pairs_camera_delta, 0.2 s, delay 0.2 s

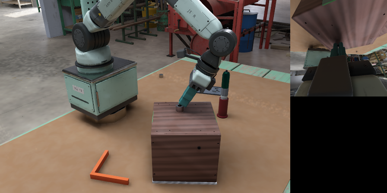R 128 15 877, -43 76 48, -19 45 -87, 6. Camera 634, -4 -89 -45

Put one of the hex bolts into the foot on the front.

position x=+1 y=+6 z=+4 grip=-6
